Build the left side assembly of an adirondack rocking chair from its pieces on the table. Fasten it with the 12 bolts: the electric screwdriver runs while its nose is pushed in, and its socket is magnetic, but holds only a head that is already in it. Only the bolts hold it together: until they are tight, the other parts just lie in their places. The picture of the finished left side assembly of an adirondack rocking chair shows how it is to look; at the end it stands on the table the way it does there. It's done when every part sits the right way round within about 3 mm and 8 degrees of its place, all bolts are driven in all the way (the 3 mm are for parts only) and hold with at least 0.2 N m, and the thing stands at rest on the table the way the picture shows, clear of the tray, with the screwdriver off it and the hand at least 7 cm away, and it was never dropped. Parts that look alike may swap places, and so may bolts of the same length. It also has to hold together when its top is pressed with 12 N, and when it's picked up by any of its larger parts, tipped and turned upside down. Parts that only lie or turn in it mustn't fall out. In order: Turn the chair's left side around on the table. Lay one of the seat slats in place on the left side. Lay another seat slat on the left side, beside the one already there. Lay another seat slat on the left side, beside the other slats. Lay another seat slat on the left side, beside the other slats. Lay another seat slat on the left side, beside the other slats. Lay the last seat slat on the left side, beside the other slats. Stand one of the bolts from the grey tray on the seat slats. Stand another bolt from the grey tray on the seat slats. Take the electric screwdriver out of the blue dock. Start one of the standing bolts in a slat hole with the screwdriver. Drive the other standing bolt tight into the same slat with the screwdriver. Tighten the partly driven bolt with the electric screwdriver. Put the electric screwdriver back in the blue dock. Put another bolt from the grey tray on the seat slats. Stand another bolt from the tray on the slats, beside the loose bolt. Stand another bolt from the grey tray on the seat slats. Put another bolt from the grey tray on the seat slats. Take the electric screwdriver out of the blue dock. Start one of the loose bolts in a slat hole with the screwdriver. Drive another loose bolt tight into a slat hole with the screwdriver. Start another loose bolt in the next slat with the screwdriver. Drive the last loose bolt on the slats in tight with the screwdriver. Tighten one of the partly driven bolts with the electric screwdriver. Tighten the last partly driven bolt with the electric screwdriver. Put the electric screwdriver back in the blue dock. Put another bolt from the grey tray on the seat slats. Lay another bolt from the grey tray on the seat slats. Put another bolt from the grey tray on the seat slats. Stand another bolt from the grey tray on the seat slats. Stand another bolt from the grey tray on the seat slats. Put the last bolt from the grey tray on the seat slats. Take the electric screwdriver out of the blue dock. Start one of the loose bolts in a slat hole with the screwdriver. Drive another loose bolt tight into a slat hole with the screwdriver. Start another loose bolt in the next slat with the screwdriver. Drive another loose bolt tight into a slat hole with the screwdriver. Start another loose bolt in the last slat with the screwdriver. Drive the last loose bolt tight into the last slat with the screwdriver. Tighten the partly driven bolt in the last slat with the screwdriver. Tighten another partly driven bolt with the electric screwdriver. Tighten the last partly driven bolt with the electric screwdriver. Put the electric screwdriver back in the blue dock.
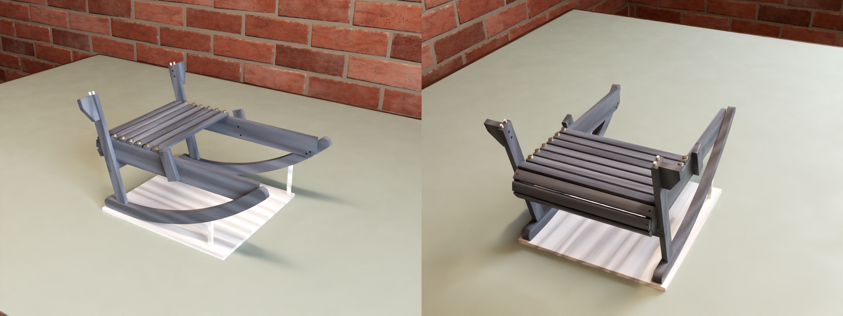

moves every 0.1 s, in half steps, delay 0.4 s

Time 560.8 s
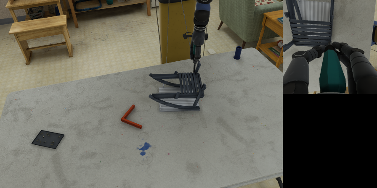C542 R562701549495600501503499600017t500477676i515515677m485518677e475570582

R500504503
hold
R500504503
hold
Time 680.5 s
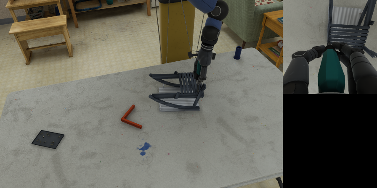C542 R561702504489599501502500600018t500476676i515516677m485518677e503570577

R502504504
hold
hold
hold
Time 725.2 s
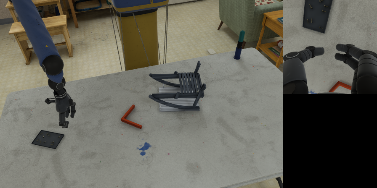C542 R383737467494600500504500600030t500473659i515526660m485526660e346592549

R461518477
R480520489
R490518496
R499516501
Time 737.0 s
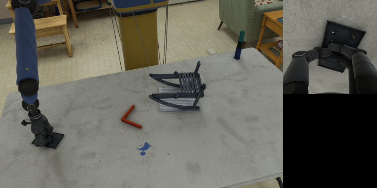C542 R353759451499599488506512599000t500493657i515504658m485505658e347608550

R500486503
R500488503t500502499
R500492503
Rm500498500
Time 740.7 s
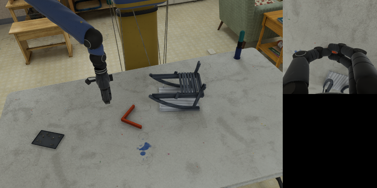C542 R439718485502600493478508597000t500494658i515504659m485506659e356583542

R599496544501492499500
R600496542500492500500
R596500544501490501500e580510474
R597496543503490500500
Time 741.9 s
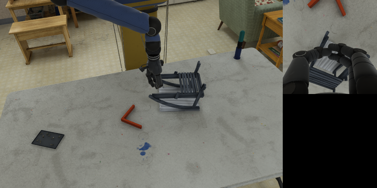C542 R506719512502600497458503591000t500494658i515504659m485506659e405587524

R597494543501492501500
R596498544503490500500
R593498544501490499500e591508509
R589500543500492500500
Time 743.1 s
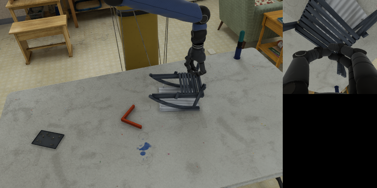C542 R563719535501600500443500582000t500494658i515504659m485506659e462592526

hold
hold
hold
hold
hold
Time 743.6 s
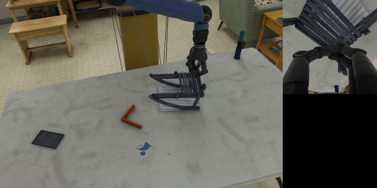C542 R564719535501600501442500582000t500494658i515504659m485506659e464592527

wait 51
R503502503
R503508503
R503516503
R504520501497500500500
R504520501
R504518501
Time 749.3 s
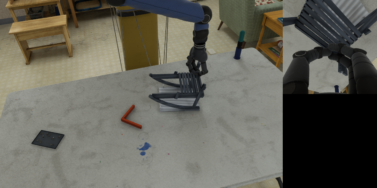C542 R564720535501600501442500582000t500494658i515504659m485506659e464592527

R503514503
R500510503
R500504503
R501502501
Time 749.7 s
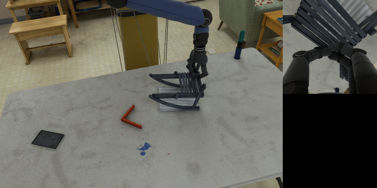C542 R565724535501600500442501582000t500494658i515504659m485506659e466595528

hold
hold
hold
hold
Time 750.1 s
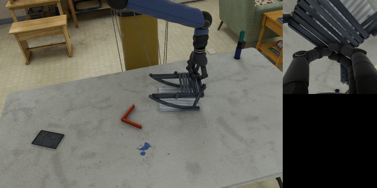C542 R565727535501600499442501582000t500494658i515504659m485506659e466597528

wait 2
Rt500501499i500501500m500499499
Rm500499500
Rt500500499
Rt500501500m500499500
Rt500499500i500502501m500501500
Rt500496500i500505501m500504500
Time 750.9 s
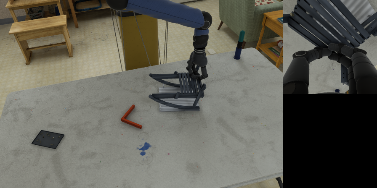C542 R565727535501600499442501582000t500494658i515504659m485506659e466597528

Rt500493500i500508501m500507500
Rt500493501
Rm500504501
hold
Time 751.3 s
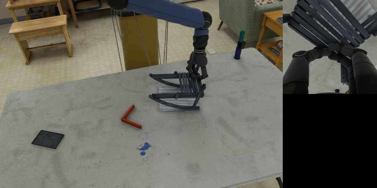C542 R565727535501600499442501582000t500493658i515505659m485506660e466597528

Ri500501500
hold
R500496503
R500492503t500498500i500502500m500503500
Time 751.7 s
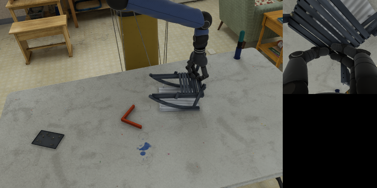C542 R565727535501600499442501582004t500486659i515513660m485512660e466597528

R501488501t500492500i500508500m500509500
R503482503
R503478503
R503474503m500502500
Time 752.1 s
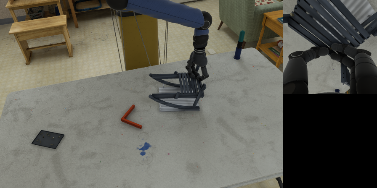C542 R565727535501600499442501582006t500485659i515513660m485513660e466597528

R501478501
R500484503
R500490503
hold
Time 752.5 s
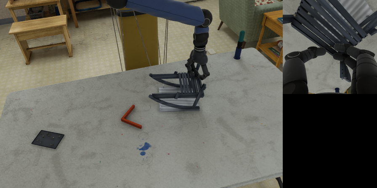C542 R565723535501600499442501582021t500478659i515521660m485521660e466595528

hold
hold
hold
hold
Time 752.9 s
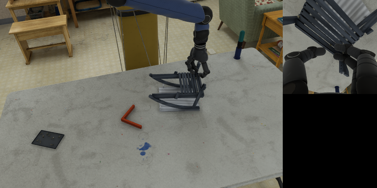C542 R565720535501600499442501582022t500477659i515521660m485521660e465593527

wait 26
R496498502500498500500
R489498497
R476498494
R459498486500498500500
R439498478500496500500
R424498472500494500500e427490484
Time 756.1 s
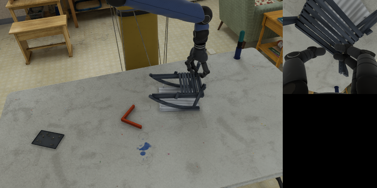C542 R564720535501600500442501581022t500477659i515521660m485521660e465593527

R413498470501494499500
R409498469501494499500
R403496466501496499500e408488490
R403500469501494501500
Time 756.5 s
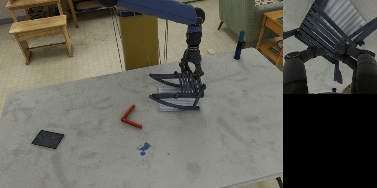C542 R553720531501600499440501580022t500477659i515521660m485521660e456592525

R403498469500494500500
R402502470501494499500
R401498467501494499500
R401498467501494501500e411488507
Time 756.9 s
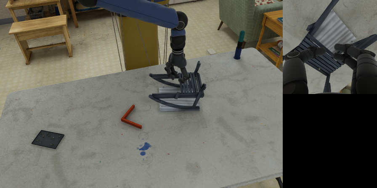C542 R532720524502600500437501577022t500477659i515521660m485521660e436589522

R403498466501494501500
R404496467500494500500
R401496467501494499500t500496500i500504500m500504500e411488518
R402498470501494499500
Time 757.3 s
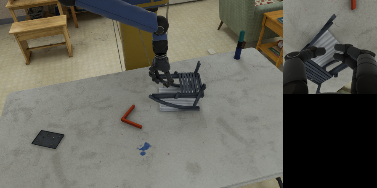C542 R510721517503600501433502574022t500477659i515521660m485521660e414587523

R403496466500494500500
R403496466501496501500
R406492463501496501500i500501500e430488525
R404496464500494500500
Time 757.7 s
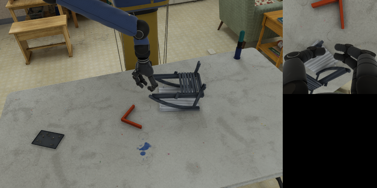C542 R491721511503600501430502571023t500476659i515522660m485522660e394584526

R401498467500494500500
R403496469500494500500e436492527
R403496469500494500500
R403496466500494500500
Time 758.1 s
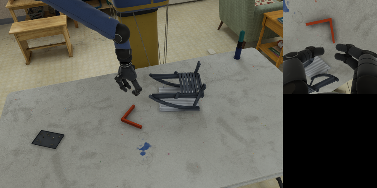C542 R467720502504600502427501568030t500473659i515525660m485525660e377582532

R403500469503494500500e448498528
R406500466500494500500
R409506466500494500500
R407516467500494500500
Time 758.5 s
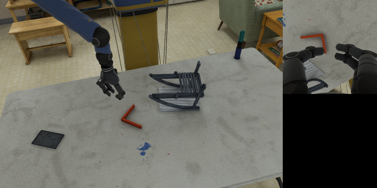C542 R447720496504600503424502565030t500473659i515526660m485525660e362580539

R407524467500494500500e476512513
R409530469500494500500
R411532469500496500500e476536516
R409538471500496500500
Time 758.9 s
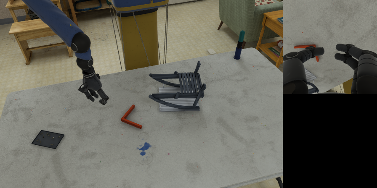C542 R424722487505600504420502561030t500473659i515526660m485525660e351579546

R410534470500494500500
R410530470500494500500
R412534474499494501500e495536506
R409532471499494501500e495546506
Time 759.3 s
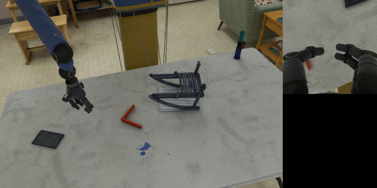C542 R403730481505600506418501557030t500473659i515526660m485525660e345583550

R409534471500494500500
R410538473500494500500
R413532470499494501500
R416530470499494501500
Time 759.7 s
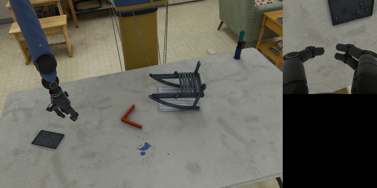C542 R382737474505600507415501553030t500473659i515526660m485525660e342589552

R421528472
R434522479499496501500
R453516486
R470508488499498501500e522538491
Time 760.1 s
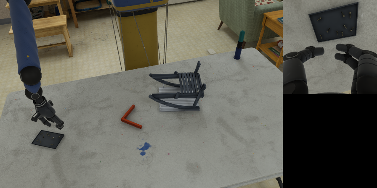C542 R362746467505600508413501549030t500473659i515526660m485525660e343596552

R483502495
R493498502
hold
hold
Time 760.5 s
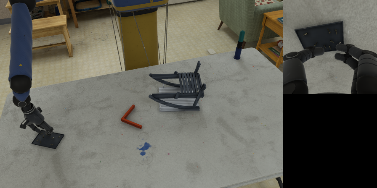C542 R350751463505599508412501547030t500473659i515526660m485525660e348602549

R503496503
hold
hold
hold
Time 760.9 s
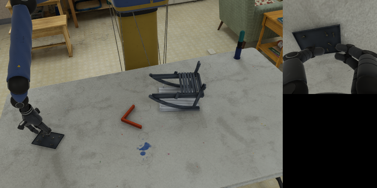C542 R347751462505600508411501546030t500473659i515526660m485525660e348605549

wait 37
R502498504t500506500i500494500m500494500
R502502504502500504500t500513500i500488500m500488500
R501508501504502507500t500501500i500499500m500499500
R504516498505504510500t500501499i500499499m500499499
R503520500506504511500t500503498i500498498m500497498e557546474
R503518503505504510500t500507497i500494498m500494498
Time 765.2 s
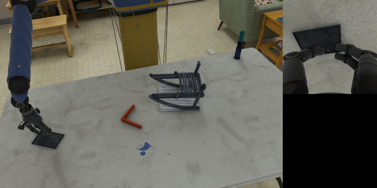C542 R347752462505600508411500546028t500474659i515525660m485524660e348605549

R502512504503502506500
R499506504t500504499i500496499m500497499
R500504506m500497499
R500502506t500502500i500498500
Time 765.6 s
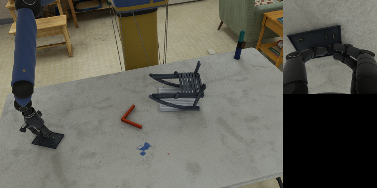C542 R347756462499599512413493548017t500480658i515519660m485519660e355609545

R502500504t500502500i500497500m500497500
R501500501t500503499
Ri500497500m500497500
R502498504t500502500
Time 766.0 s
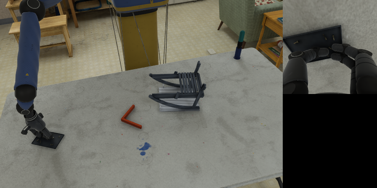C542 R347758462497599514413491549005t500486656i515514658m485514658e358612544

Rt500496503i500502503m500502502
Ri500504503
R502496504t500495504i500504504
Ri500504504
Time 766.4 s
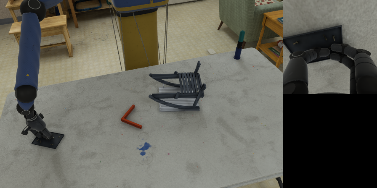C542 R347759462497599513413490549000t500489655i515511658m485511658e359613544

R502498504t500496503i500504503
Rt500496503
hold
Ri500504502
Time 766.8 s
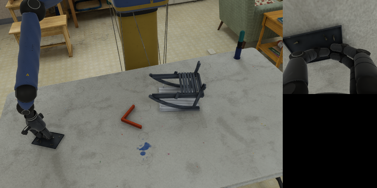C542 R347759462497599513413491549002t500487657i515511659m485512660e358612544

hold
Ri500503502
R502504507t500496502
R502504507501500501500
Rt500496503
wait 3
